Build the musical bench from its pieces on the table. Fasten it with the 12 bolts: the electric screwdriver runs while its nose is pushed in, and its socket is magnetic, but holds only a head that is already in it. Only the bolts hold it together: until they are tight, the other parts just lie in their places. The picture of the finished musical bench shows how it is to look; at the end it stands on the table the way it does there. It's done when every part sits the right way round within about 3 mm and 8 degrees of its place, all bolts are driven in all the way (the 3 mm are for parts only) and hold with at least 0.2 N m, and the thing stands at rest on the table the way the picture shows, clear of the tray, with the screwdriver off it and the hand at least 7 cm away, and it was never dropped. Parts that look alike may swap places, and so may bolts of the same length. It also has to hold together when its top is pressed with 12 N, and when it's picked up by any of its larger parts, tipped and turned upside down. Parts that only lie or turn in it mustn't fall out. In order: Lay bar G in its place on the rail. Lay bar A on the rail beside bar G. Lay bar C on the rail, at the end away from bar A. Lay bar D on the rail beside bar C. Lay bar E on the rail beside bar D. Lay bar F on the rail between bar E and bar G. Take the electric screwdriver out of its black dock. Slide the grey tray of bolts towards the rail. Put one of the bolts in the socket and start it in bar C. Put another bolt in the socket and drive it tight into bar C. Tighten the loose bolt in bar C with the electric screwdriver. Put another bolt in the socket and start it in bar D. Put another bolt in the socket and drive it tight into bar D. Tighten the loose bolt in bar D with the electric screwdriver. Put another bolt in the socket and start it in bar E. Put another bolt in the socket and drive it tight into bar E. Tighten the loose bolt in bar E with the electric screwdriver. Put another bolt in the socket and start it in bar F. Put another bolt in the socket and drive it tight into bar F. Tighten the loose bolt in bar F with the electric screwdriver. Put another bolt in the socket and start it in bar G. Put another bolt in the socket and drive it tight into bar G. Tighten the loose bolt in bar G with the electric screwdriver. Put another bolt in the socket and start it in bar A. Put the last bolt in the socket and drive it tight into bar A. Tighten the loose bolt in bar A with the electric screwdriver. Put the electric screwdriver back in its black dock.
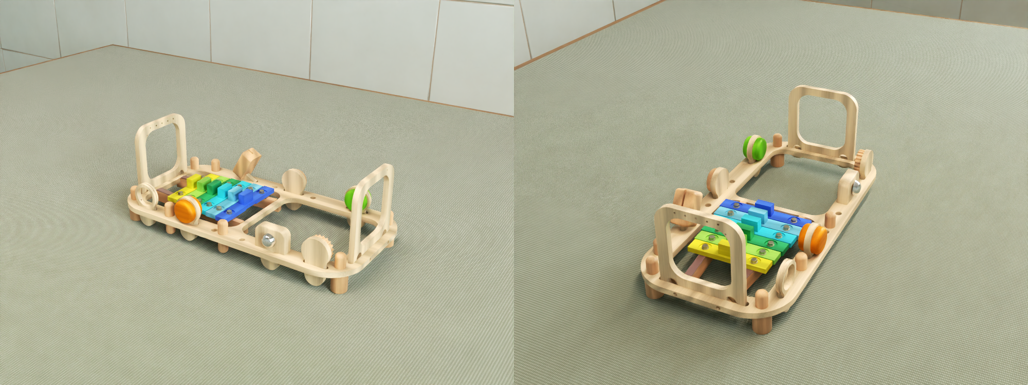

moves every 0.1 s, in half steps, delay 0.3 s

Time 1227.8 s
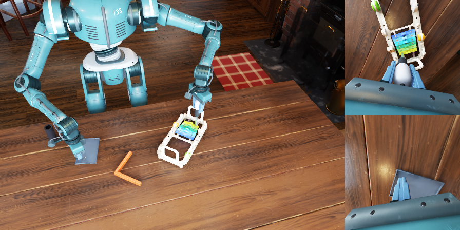C546 R398767426496600498444499583000e343703478 L533736476499600500444499583034e550671548

hold
hold
hold
hold
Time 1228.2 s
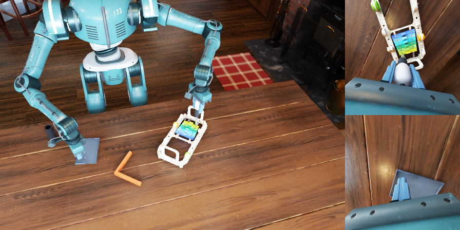C546 R398767426496600498444499583000e343703478 L533736476499600500444499583034e550671548

hold
hold
hold
hold
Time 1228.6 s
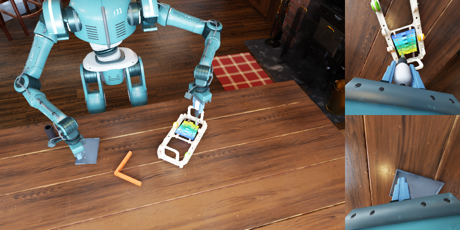C546 R398767426496600498444499583000e343703478 L533736476499600500444499583034e550671548

R500498500500500500514
R500494498500500500509
R498492498
R498496498500502498500
